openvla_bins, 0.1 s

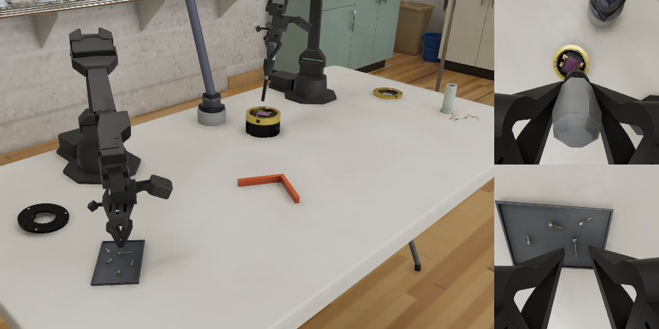R -270 161 1139, -2 89 46, -21 -45 87, 30. L 74 -345 1702, -13 91 39, -3 -40 92, 33. Camera 703, 2 -89 -45

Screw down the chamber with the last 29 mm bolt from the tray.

128 128 128 128 128 128 115 135 136 118 123 122 135 111
